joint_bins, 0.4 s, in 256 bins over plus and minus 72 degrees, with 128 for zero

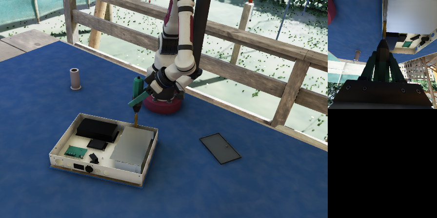R joints -41 16 131 -63 72 125, 268 37 171, 20 -63 -75, 95 30 0, 34. Camera 969 546 768, -71 -39 -58, -54 84 9

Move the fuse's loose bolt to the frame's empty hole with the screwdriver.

128 130 128 128 126 131 0
